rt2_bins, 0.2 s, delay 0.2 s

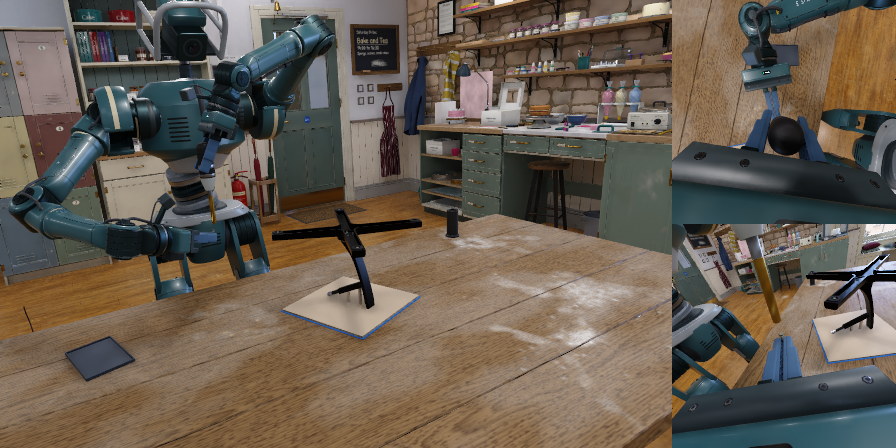R 405 -90 211, -39 89 -25, 92 40 0, 2. L 398 -81 375, -1 -44 -90, -100 2 1, 34. Base. Camera 1445 -339 515, -84 47 -27, 50 86 -6

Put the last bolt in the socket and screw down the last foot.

0 128 128 128 128 128 128 255 128 128 127 128 128 128 255 128 128 128
